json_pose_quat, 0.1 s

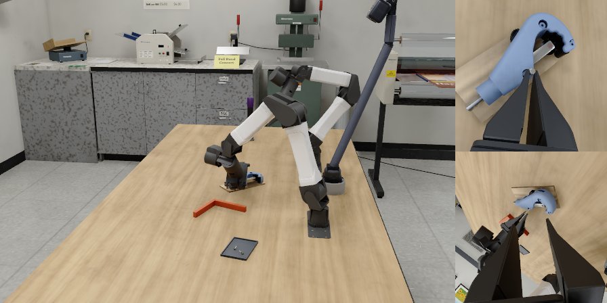R 266 -211 212, 40 47 -78, -71 -38 -59, 33. L 334 24 60, -18 -68 -71, -98 14 12, 6. Camera 153 1757 693, 13 -95 -30, -99 -14 0
{"right": {"position": [0.266, -0.211, 0.212], "rotation": [0.322, -0.828, 0.455, -0.065], "gripper": 0.033}, "left": {"position": [0.334, 0.024, 0.060], "rotation": [0.320, 0.624, -0.684, 0.204], "gripper": 0.006}}

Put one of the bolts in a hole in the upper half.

{"right": {"rotation": [0.323, -0.828, 0.455, -0.065]}, "left": {"position": [0.334, 0.024, 0.057], "rotation": [0.317, 0.625, -0.684, 0.200], "gripper": 0.000}}
